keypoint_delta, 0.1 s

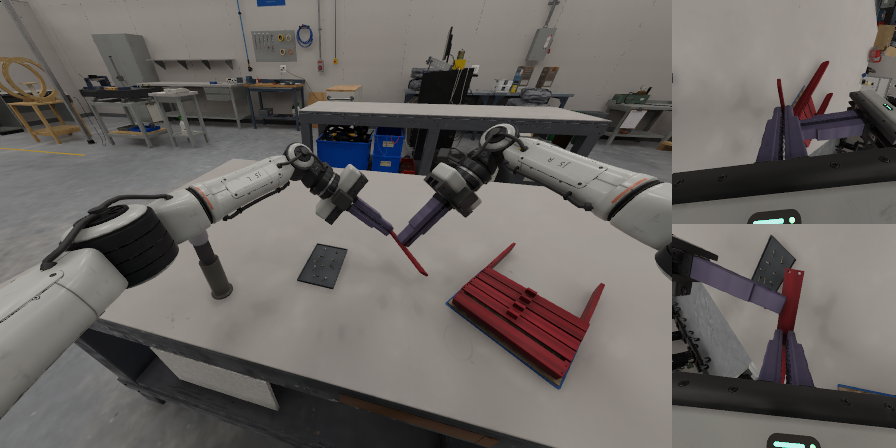R 158 321 399, -62 76 -17, 74 65 20, 7. L 121 321 441, 79 61 -5, 61 -77 17, 4. Base. Camera 445, 0 57 82, 100 0 0

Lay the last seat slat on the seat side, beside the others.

R500500500504504501494496499 L500500501509488503490511497 B500500500
